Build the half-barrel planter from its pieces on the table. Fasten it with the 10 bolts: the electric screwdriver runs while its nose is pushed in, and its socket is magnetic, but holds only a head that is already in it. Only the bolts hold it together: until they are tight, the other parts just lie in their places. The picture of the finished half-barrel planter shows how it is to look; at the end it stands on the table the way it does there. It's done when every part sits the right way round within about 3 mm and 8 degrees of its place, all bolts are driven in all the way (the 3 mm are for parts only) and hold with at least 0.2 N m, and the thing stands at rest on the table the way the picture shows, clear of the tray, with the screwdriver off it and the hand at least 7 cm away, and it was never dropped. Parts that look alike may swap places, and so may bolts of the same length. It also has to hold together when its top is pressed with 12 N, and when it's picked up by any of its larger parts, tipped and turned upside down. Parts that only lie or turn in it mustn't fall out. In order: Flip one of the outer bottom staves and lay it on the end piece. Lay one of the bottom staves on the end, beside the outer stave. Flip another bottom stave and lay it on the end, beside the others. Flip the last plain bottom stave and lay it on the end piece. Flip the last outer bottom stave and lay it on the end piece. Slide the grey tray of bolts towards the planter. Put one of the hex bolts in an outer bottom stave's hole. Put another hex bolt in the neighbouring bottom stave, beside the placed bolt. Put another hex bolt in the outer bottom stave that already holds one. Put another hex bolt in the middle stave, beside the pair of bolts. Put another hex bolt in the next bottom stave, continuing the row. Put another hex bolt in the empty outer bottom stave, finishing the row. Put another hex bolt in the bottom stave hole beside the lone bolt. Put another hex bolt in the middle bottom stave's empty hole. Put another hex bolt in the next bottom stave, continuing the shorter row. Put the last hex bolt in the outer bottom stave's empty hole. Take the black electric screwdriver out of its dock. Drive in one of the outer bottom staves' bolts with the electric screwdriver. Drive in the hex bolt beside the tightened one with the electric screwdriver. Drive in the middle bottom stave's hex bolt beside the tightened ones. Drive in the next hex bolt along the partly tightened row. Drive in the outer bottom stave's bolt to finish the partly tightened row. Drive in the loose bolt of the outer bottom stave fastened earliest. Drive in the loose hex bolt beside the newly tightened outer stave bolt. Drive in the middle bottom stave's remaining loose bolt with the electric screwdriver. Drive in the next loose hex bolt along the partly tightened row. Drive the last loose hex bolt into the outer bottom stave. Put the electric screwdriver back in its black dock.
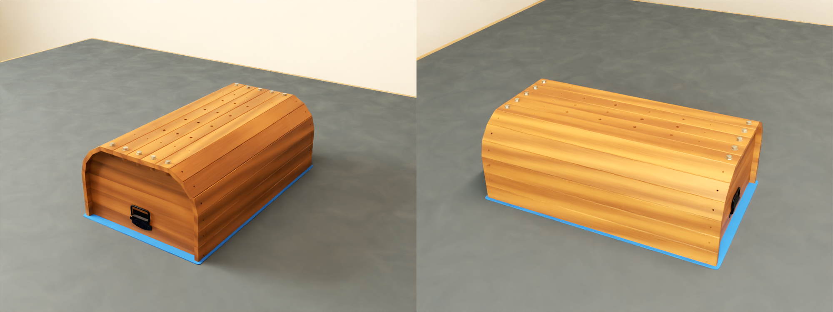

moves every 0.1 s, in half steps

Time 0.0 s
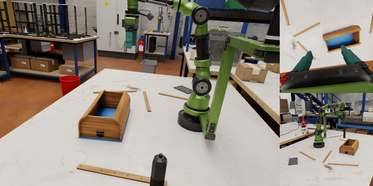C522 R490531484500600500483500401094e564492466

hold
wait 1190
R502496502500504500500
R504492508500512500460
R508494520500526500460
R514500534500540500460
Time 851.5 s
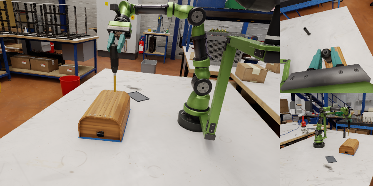C522 R475529436487571430401499517031e559493465

R510492396500484500500
R512494394500484500500
R514498392500484498500
R518500394498486498500
R524498396498486500500
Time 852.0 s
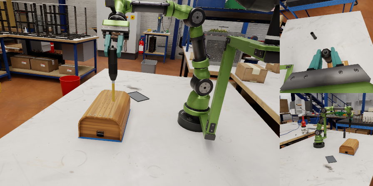C522 R478529406499571429400500502031e555494460

R528498398498486500500
R532498400498486500500
R534500402498486498500
R536500402498484498500
R542502400498484500500
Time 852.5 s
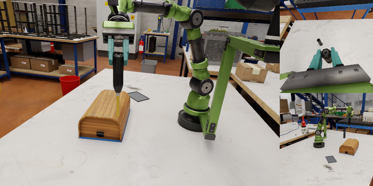C522 R487529378510570429401501488031e551496453

R546504402496486500500
R546506404496484498500
R548508404496482498500
R552510406494482500500
R556512410492482500500
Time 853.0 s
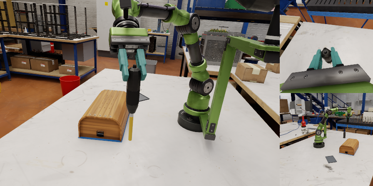C522 R500531351522567429404501472031e546500443

R556516414492480498500
R556522418492480498500
R550532432492482498500
R544542446494486498500
R526554468496492500500
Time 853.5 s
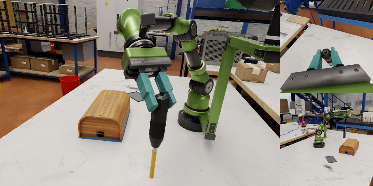C522 R514539330535562430410500456031e542506433

R514562484
R502568498
R500570502
R500572502
R500570500
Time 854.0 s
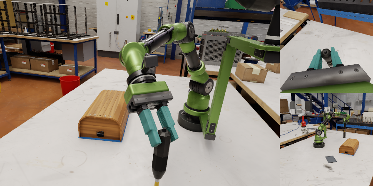C522 R516558328536562430411500455031e539508432

R498558500
R500544502
R500530502
R500520500
R500512500
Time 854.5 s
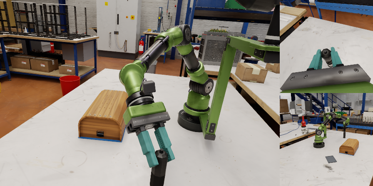C522 R516570328536562430411500455031e537511431

R500508500
hold
hold
hold
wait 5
R500502500
